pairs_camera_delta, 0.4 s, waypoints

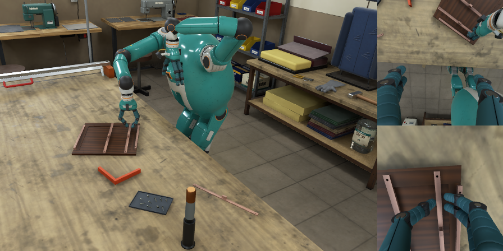R -309 -5 1806, 0 88 47, 100 -3 5, 15, tips 0 -17 145, 12 15 146, -12 15 146. L -79 -226 1601, -4 88 47, -54 -41 73, 126, tips 0 75 145, 12 -74 147, -12 -74 147. Base. Camera 890, 5 -88 -47

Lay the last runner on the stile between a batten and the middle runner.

R: position x=+1 y=-42 z=-19 rotation rx=+0.1 ry=+0.0 rz=+0.0 grip=+13 thumb thumb_x=+0 thumb_y=-6 thumb_z=+0 index index_x=+0 index_y=+6 index_z=+0 middle middle_x=+0 middle_y=+7 middle_z=+0 | L: position x=+0 y=+0 z=+0
